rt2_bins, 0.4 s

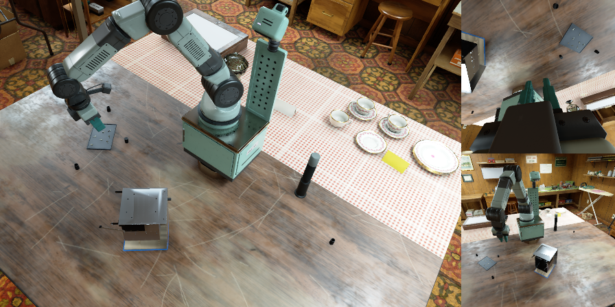R 355 -259 302, -32 2 -95, -28 -96 7, 22. Camera 862 542 1198, -58 -33 -75, -59 80 10

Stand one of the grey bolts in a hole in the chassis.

0 93 65 123 124 111 85 197
